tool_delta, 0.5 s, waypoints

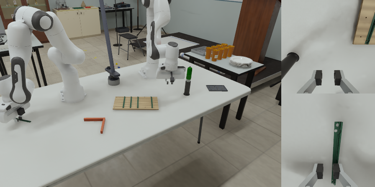R -756 766 1032, -1 100 0, 29 1 96, 18. L 211 660 1328, 0 100 -1, -100 0 0, 22. Camera 786, 0 49 87, 100 0 0

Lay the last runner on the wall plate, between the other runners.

R500515496500500500500 L500500500500500500500
